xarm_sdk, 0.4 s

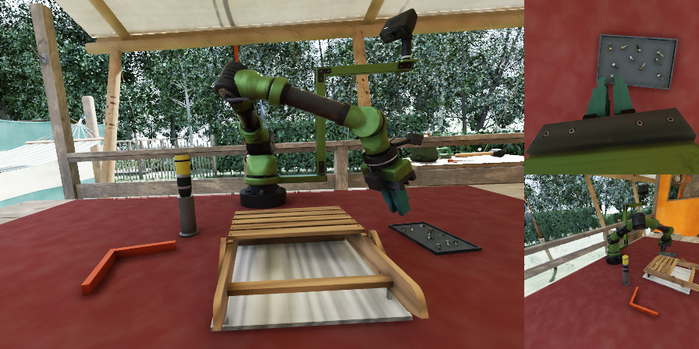R 310 328 65, -19 42 -89, 92 39 -1, 13. Camera 864 39 243, -99 -4 -16, -4 100 -5
arm.set_servo_cartesian([309.6, 328.0, 64.7, -179.4, -27.3, 113.0])
arm.set_gripper_position(115)

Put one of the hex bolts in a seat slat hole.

arm.set_servo_cartesian([299.6, 366.0, 47.4, -179.8, -31.7, 115.9])
